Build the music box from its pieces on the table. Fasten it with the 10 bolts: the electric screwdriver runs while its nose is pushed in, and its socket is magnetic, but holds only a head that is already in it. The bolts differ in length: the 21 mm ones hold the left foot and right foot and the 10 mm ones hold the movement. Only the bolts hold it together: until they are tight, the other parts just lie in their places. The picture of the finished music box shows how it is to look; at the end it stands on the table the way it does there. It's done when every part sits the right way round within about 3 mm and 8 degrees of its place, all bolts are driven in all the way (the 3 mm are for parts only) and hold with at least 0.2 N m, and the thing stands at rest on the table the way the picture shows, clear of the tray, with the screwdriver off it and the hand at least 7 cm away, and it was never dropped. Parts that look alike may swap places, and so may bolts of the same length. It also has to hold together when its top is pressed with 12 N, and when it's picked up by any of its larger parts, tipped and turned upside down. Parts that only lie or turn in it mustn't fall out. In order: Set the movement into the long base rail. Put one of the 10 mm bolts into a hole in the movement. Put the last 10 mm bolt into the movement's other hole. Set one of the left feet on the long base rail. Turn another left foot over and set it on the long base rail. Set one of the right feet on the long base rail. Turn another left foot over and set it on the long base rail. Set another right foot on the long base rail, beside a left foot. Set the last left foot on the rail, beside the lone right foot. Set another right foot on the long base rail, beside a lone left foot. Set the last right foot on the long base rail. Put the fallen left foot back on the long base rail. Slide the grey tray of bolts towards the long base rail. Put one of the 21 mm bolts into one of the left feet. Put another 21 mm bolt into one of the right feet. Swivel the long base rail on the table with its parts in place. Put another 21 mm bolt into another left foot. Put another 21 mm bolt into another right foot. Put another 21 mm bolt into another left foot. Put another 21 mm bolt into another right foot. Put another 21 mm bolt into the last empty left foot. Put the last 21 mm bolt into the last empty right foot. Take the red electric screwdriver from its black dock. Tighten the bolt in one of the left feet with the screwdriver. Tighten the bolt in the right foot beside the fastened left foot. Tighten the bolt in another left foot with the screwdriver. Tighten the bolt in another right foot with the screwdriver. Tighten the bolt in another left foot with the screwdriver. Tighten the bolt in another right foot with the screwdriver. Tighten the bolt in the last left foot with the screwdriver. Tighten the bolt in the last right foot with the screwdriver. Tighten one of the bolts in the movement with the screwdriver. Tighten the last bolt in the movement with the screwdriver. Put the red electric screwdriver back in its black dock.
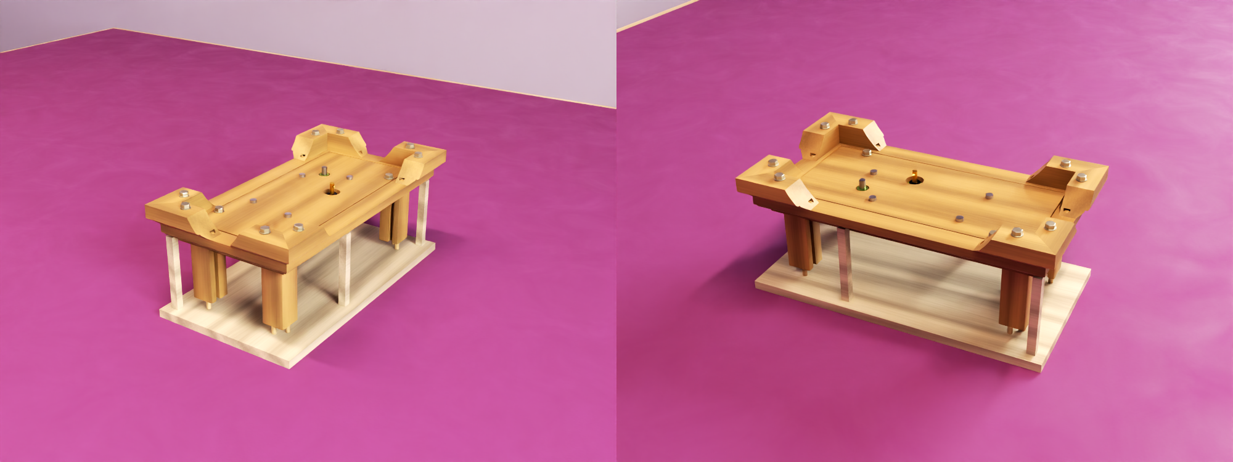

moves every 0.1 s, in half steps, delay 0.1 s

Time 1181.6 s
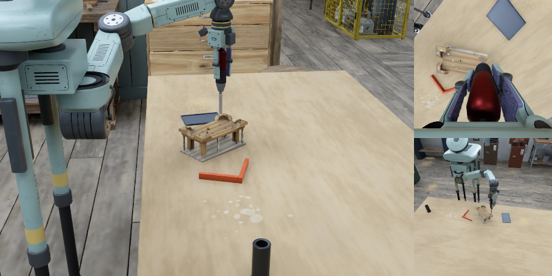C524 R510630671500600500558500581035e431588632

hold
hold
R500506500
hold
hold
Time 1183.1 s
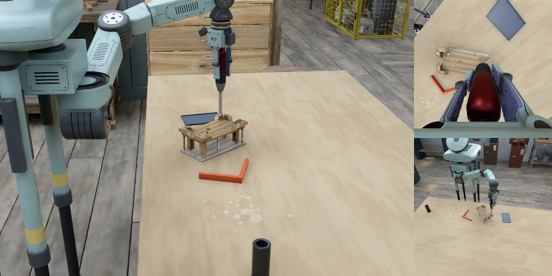C524 R510630671500600501558499581035e430587632

R500508498
R502508499
R502508499
R502508500
R501508502
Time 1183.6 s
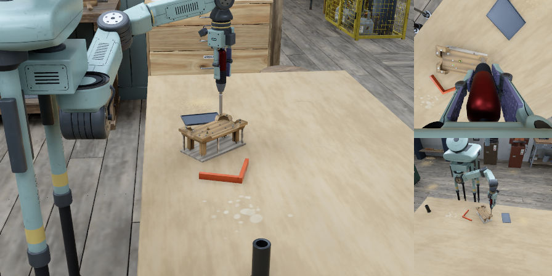C524 R510631671500600500558499581035e430587632

hold
hold
hold
hold
hold
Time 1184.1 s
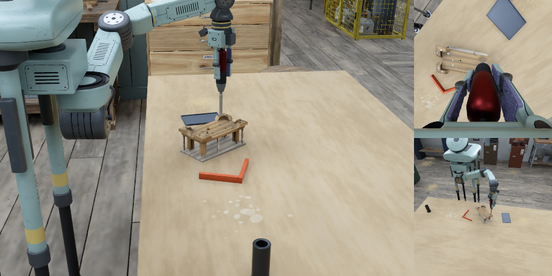C524 R510631671500600500558500581035e431587632

hold
hold
hold
hold
R498506500
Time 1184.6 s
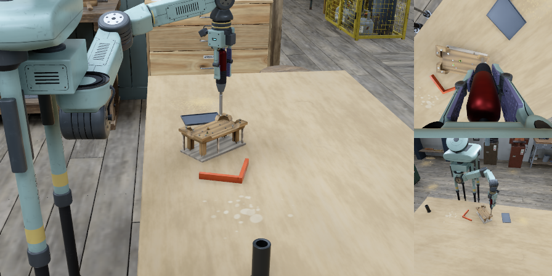C524 R510631671500600500558500581035e431587632

R498508500
R498508500
R500508498
hold
R502506500
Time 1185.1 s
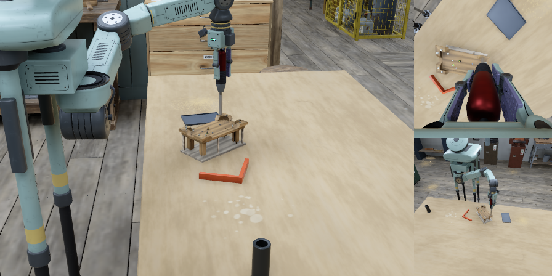C524 R510631671501600500558499582035e430587632

hold
R501508502
hold
hold
hold
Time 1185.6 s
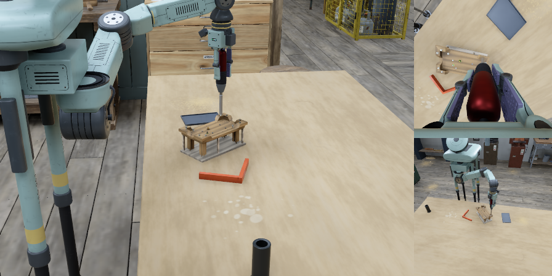C524 R510631671500600500558500581035e431587632

hold
hold
hold
hold
hold
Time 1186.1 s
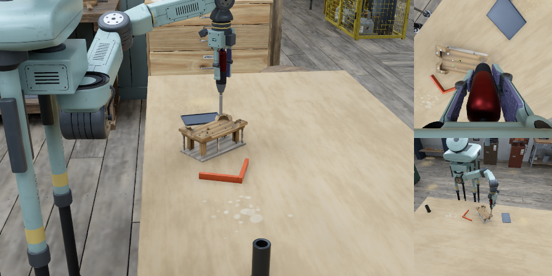C524 R510631671500600500558500581035e431587632

hold
hold
hold
hold
hold
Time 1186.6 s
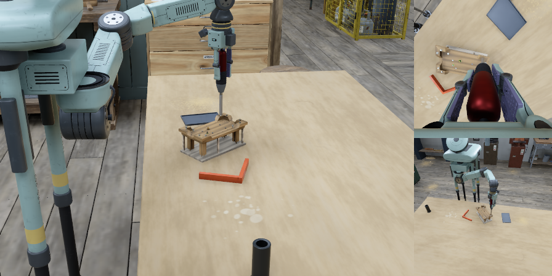C524 R510631671500600500558500581035e431587632

hold
hold
hold
hold
hold
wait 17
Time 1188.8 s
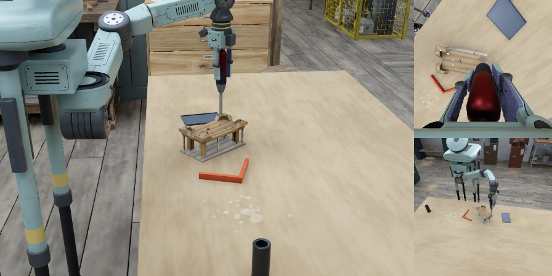C524 R510631671500600500558500581035e431587632

hold
hold
hold
R500508500
R500512500
R502518500
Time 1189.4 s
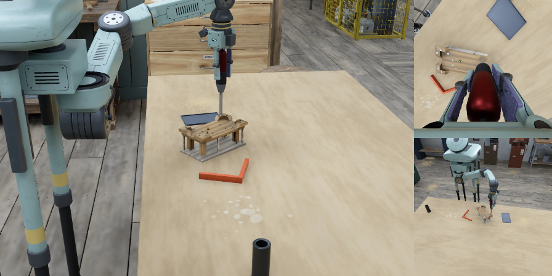C524 R510632671500600500558500581035e430587632

R501522502
R500524502
R500524502
R500526502
R501526502
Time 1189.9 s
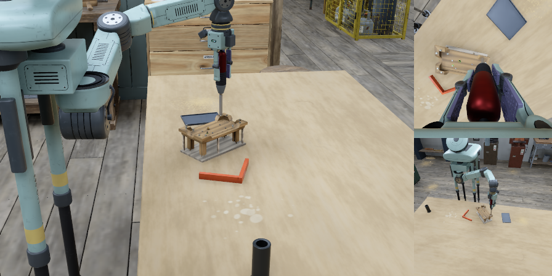C524 R510632671501600500558499581035e430588632

hold
hold
hold
hold
hold
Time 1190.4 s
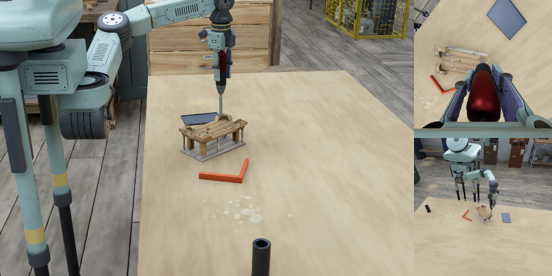C524 R510632671501600500558500581035e430588632

hold
R500524502
hold
hold
R502526500
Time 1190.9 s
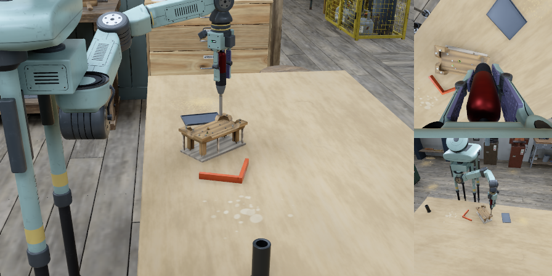C524 R510632671501600500558499581035e430588632

hold
hold
R501526502
hold
R500526502
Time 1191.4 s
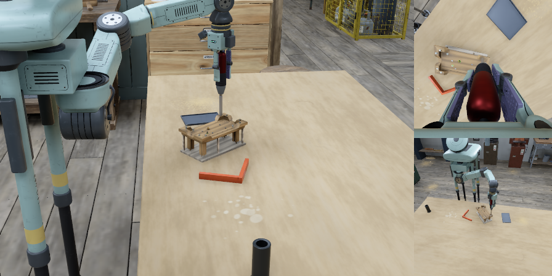C524 R510633671501600500558499582035e430588632

R500528502
hold
R501528502
hold
hold
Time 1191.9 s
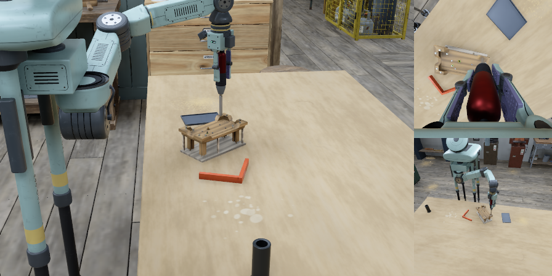C524 R510633671501600500558499582035e430588632

hold
hold
hold
hold
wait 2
R502530500
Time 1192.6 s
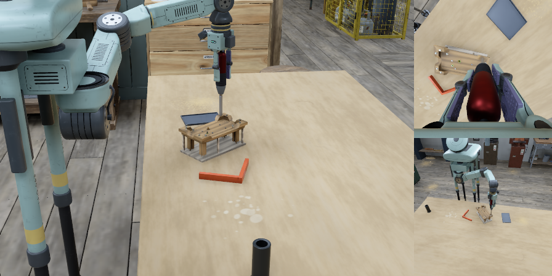C524 R510633671501600500558499582035e430588632

hold
hold
R501530502
hold
hold
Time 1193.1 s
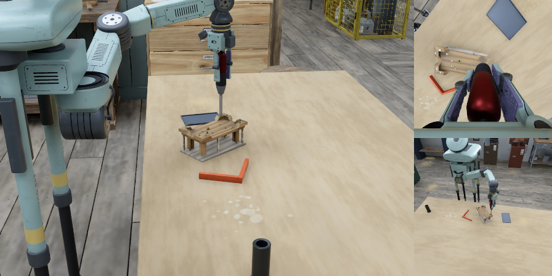C524 R510633671501600501558499582035e430588632

hold
hold
hold
hold
hold
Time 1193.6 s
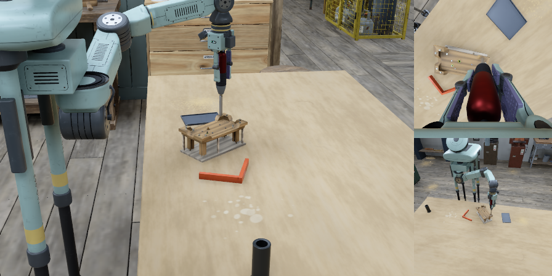C524 R510633671501600500558499581035e430588632

hold
hold
hold
hold
hold
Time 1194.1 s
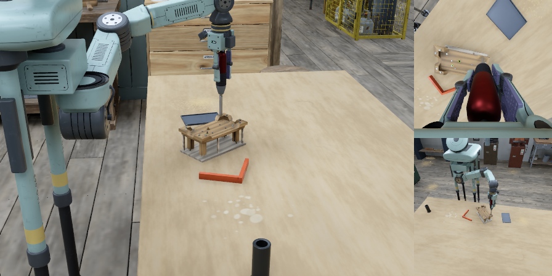C524 R510633671501600500558499581035e430588632

hold
hold
hold
hold
hold
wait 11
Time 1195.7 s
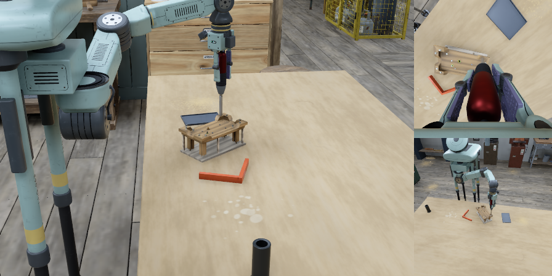C524 R510633671501600500558499581035e430588632

hold
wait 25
R501526502
R501520502
R500512500
R498504500500500500500
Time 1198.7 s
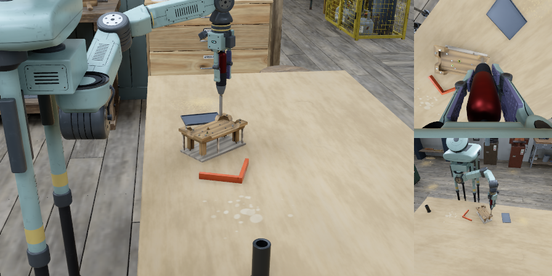C524 R510633671501600500558499581035e430588632

R493498496503500497500
R486500488508500492500
R480506482511500488500e433508506
R478506482514500487500e428520507
R478508482512500486500
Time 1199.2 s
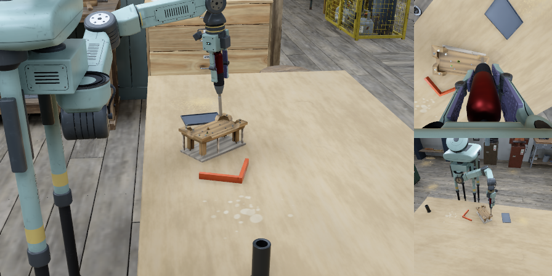C524 R507632667510599509557487581035e417588633

R478508482512500486500
R478506480514500487500
R478510480514500487500
R478512482514500487500
R479510484512500486500
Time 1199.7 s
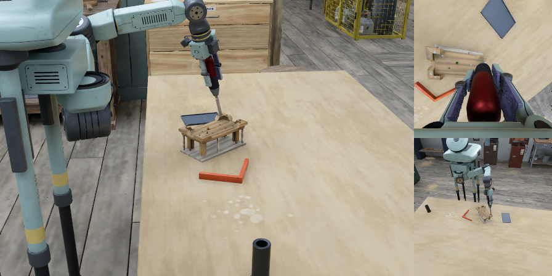C524 R501634663525594522554468578035e399590630

R483510487511500488500
R490506491
R495502497502498500500
R497498497500498502500
R496496499
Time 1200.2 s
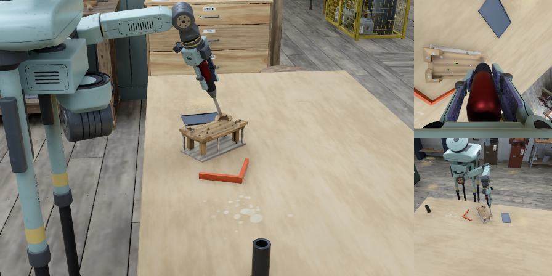C524 R499635660531591527551460576035e391591628

R496494499
R497488497500500502500
R495474495494500507500
R490464491489500512500
R481464485483500518500e531494508
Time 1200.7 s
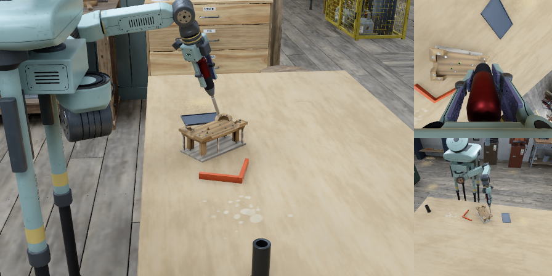C524 R497630659526594523553466578035e394588628

R468470473480500524500e526506511
R451480459477500525500
R441486448477500525500
R440492444478500523500e492498498
R454498453483500518500
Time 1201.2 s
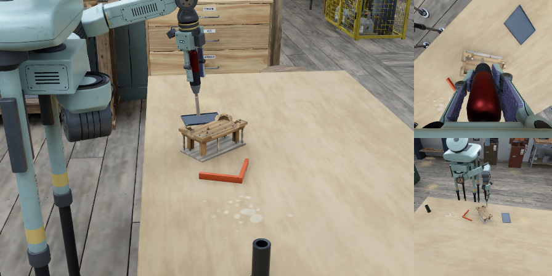C524 R485625649505600505557493582035e396588628

R474510471489500512500
R489516487
R497510495
hold
hold
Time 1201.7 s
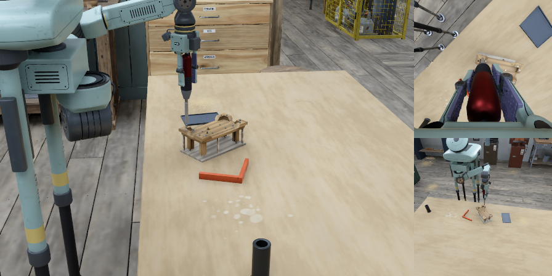C524 R481628645500600500558500582035e395589629

hold
hold
hold
hold
hold
hold
hold
hold
hold
hold
hold
hold
R500498500
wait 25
R500500500
R500504500
R498506500
R498504500
R500502500
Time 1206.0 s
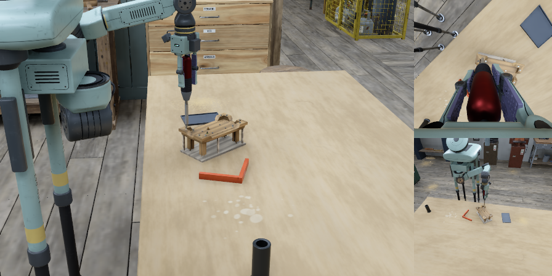C524 R481629645500600500558500582035e395590629

R502502500
hold
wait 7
R500502500
R498504500
R498506501
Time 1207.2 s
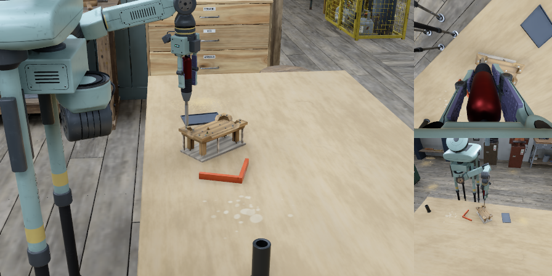C524 R481630645500600500558500582035e395590629

hold
R500506502
hold
R500504500
R500504500
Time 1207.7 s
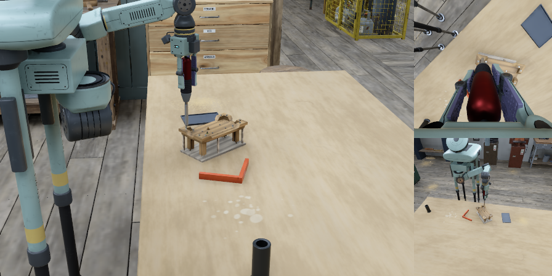C524 R481630645501600500558500582035e395590629

hold
hold
R500504500
R500504502
hold
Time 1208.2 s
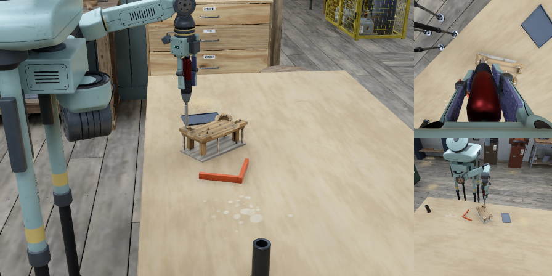C524 R481630645500600500558500582035e395590629

hold
R498506500
hold
hold
hold
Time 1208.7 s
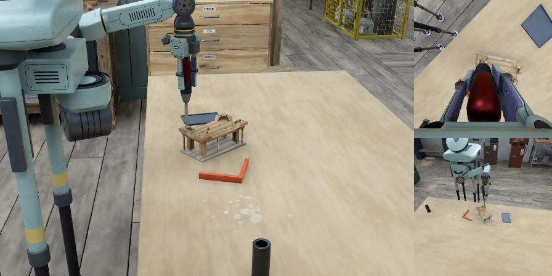C524 R481631645501600500558500582035e394590629

hold
hold
hold
Re500484492
hold
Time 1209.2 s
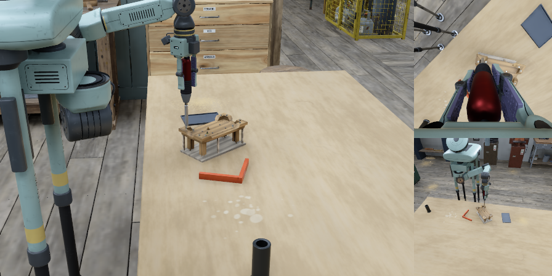C524 R481631645501600500558500582035e394589628

hold
hold
R500502502500502502500
R498504501
R498504500
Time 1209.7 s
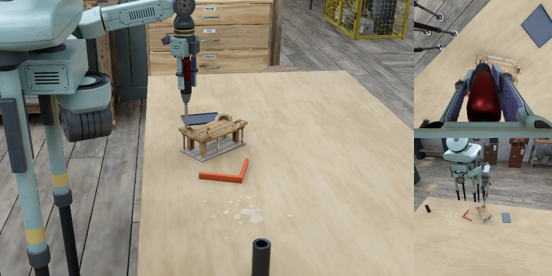C524 R481631645501600499558500581035e394589628

R499504498
R500504498
R500506498
R500506500
R500504502
